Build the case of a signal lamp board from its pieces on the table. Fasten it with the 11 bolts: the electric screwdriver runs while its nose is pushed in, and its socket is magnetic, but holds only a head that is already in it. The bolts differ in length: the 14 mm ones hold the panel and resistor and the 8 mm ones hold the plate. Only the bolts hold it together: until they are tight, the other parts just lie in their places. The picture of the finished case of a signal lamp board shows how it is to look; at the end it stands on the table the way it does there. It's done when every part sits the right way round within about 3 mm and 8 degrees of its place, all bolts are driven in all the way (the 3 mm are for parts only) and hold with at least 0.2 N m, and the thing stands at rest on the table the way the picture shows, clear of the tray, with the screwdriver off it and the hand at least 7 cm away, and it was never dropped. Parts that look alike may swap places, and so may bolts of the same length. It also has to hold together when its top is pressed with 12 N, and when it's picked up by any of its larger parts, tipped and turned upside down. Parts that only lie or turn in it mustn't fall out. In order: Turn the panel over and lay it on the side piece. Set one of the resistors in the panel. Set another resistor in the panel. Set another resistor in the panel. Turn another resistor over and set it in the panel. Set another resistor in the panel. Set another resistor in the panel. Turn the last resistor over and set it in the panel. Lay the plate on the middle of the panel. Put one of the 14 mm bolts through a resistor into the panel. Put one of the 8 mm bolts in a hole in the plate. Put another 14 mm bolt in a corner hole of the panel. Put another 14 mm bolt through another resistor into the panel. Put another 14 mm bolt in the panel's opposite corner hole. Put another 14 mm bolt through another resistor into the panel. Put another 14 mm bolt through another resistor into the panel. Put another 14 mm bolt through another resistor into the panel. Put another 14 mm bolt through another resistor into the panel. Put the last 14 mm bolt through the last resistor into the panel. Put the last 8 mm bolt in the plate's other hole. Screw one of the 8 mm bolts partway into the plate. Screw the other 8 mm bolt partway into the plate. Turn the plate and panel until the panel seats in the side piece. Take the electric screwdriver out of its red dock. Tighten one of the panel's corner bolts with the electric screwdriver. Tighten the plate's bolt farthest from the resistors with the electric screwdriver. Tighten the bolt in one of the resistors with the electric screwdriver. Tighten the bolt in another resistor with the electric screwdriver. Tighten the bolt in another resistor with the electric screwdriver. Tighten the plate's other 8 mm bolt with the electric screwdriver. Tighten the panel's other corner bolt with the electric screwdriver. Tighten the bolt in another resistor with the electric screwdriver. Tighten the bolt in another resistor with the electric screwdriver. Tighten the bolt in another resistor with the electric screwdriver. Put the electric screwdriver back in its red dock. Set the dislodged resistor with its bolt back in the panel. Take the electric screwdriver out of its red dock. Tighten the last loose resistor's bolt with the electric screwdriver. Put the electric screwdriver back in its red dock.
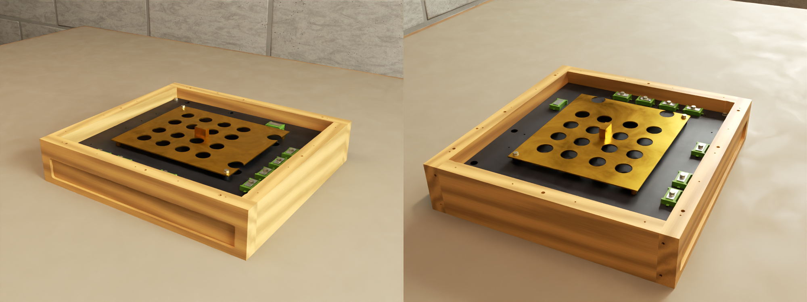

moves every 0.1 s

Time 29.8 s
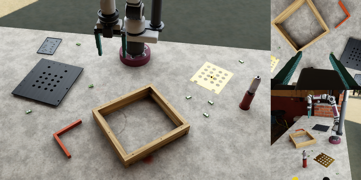C548 R473665439502600500401502514080

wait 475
R499501500
R496504502500500501500
R491508504501501502500
R483515507502501504500
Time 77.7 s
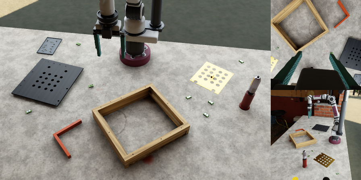C548 R471667440500600501401500515080

R476522510502501505500
R470528513502502506500
R466532515503502507500
R464533516503502508500
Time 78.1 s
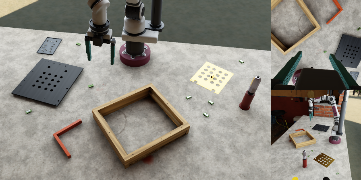C548 R459679445493600504402492517080

R463533517503502507500
R463532518503502506500
R464532519502502506500
R465533520502502505500
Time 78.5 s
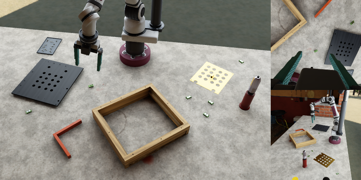C548 R443693452484598508403483520080

R465533521501502505500
R464533521501502504500
R465533520501503504500
R466533519500503504500
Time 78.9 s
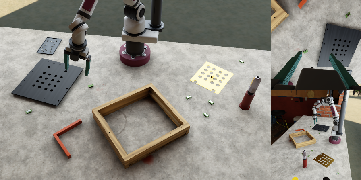C548 R428707461480597511405478523080

R466533519499503503500
R467534521498503503500
R469534523498504503500
R473533520498503502500
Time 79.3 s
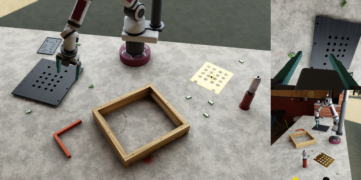C548 R416720469478597510407476527080

R477531516498503502500
R486527509
R495522503
R499517500
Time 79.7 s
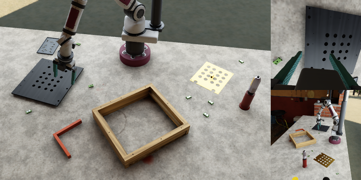C548 R408734474477597509408475531080

R500513500
R500506500
hold
R500500500
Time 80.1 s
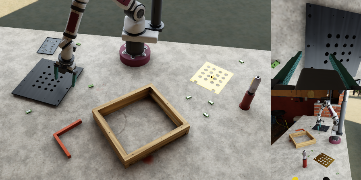C548 R408737474476597509408475531080

hold
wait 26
R500502500
R500504500
R500504501499499500500
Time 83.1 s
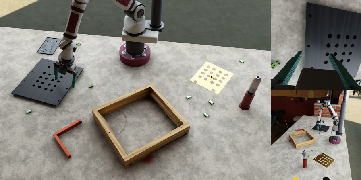C548 R408738474476597509408475531080

R500504501
R500505501
R500505500
R500504500
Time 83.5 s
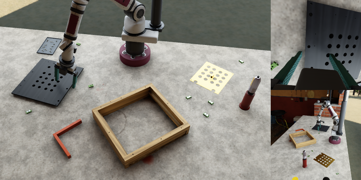C548 R408740475476597508408475531080

R500503500
R500503501
R501503501
R501503500
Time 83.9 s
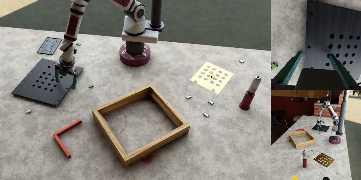C548 R408741475476597508408475531080

R500500500
hold
hold
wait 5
R499500500
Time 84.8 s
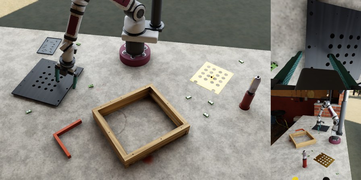C548 R408741475476597508408475531080

R497500501
R495500502501500500500
R494500502
R494499503501500502500
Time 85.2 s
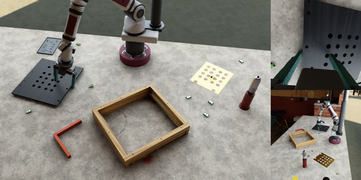C548 R406741475477597508408475530080

R495498502502500506500
R495496501503500509500
R495495501503500510500
R495495502504500511500
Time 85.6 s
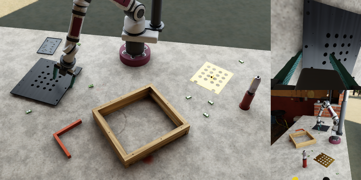C548 R404739476464593512412462529080

R496495501504500511500
R496495501504500512500
R496494501504500513500
R497494501505500514500
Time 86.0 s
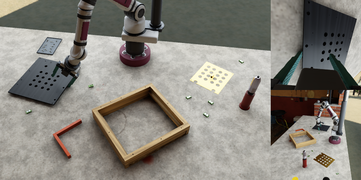C548 R403737477448584518420445526080

R498494501505500515500
R498493501506500516500
R498493500506500517500
R500494500506500518500
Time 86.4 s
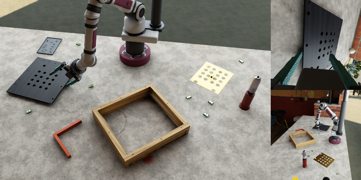C548 R402735477432570523434428522080

R500494500506500518500
R500494499506500518500
R501495499506500518500
R502496500506500518500
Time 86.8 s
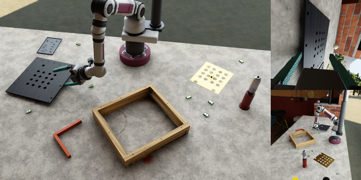C548 R402732477415544529458410514080

R501497500506500518500
R501497500506500517500
R500498500505500515500
R499499501504500512500
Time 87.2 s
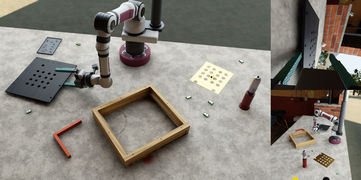C548 R402731477407520531481402506080

R497499501503500509500
R495497501
R495494502500500500500
R494490503499499496500
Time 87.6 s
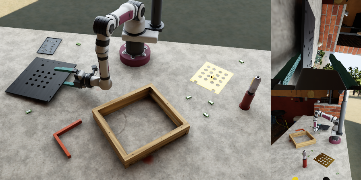C548 R401729478406516532485401505080

R493487503498499494500
R492482503498500493500
R490478503497501491500
R488476504497500489500
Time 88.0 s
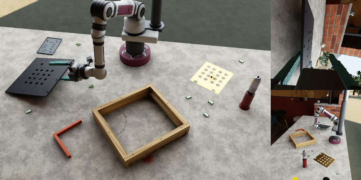C548 R397721479409529531473404509080

R485475505496500488500
R484474506496500488500
R483474507496500487500
R481474508496501486500
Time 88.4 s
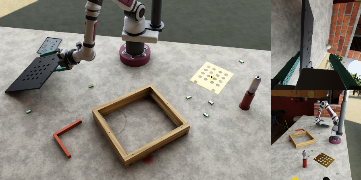C548 R390710482417548528454412514080

R480475507495501486500
R478477506495500486500
R477480507495500485500
R476483508495500485500
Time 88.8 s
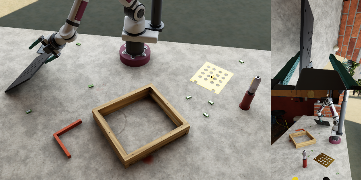C548 R380701484431568524435427521080

R475486508495500485500
R475491508495500486500
R476496507495500487500
R476501507496500489500
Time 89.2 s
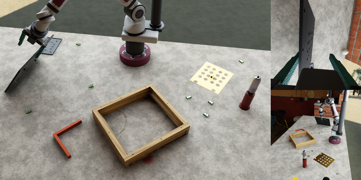C548 R371698487445581519423442526080

R478502507497499490500
R481503506497499492500
R485505505498500495500
R489505504498500497500
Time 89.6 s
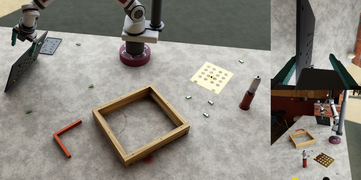C548 R363699489456589515416454527080

R493504502
R496502501500500500500
hold
hold
hold
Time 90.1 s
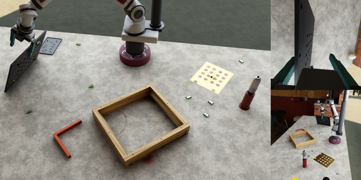C548 R361700489457589514415455528080

hold
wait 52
R500500500500500499488
hold
R501501500499501499469
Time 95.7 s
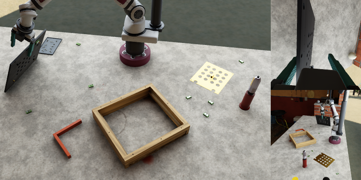C548 R361700489458590514415455528073

R501501500499501498500
R501501500499501498477
R500501500499501498500
R500501501499501498478
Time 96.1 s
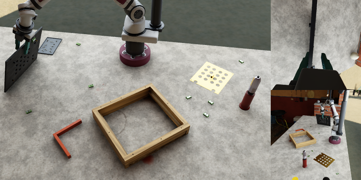C548 R361701489460591513414458529031

R500501501500501498500
R501501500500501498483
R501501500499502498500
R500501500499501498500
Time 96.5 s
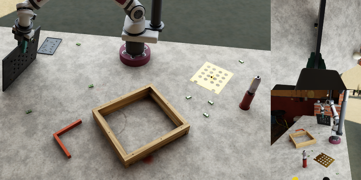C548 R362701489463592513413461532006

hold
hold
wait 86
R500498500
R500496500
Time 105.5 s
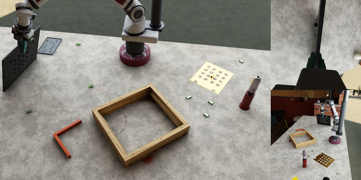C548 R362701489464592513413462532006

R500491500
R500486499
R502480498500500500500
R505476496500500499500
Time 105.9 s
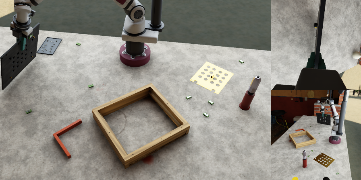C548 R362696489465593513413463532006

R511475492499500497500
R519479485498499495500
R527484480497499494500
R534489477497499492500
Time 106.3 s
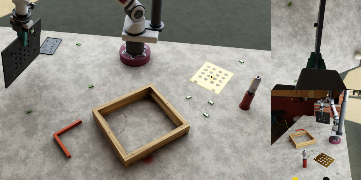C548 R370687483471595510410470532006

R538492475496498490500
R540491473496498489500
R541490473496498489500
R541491473496498489500
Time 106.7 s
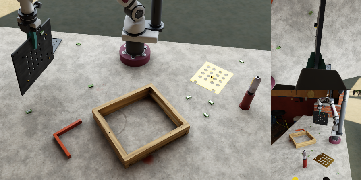C548 R384683474484599505406483531006

R543493473496498488500
R543494473496498488500
R543495473496498488500
R544495473496498488500
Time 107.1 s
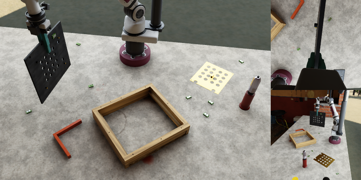C548 R405680462503600499404504528006

R544494473497498487500
R544493473497498487500
R544493473496497487500
R544495474496497487500
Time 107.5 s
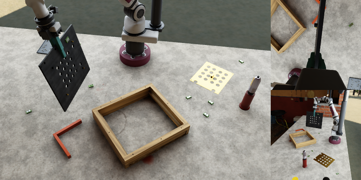C548 R423677451522597495406522524006

R543496475497497487500
R542498476497498487500
R542500476497498487500
R543501476497497487500
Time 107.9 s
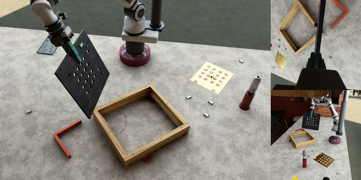C548 R441677440539592492411540520006

R543502476497497486500
R543505476497497486500
R543507476498497487500
R542509477498497487500
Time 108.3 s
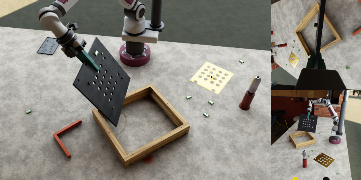C548 R460678430556582491419557514006

R542510478498497487500
R542511479498498487500
R542511480498498487500
R541510480498498487500
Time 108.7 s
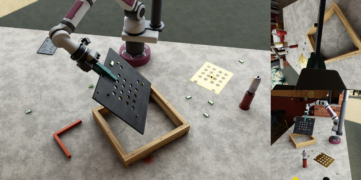C548 R477683422570570491430571509006

R538510482499498488500
R533513484499499489500
R526518488499499492500
R518522493499499494500
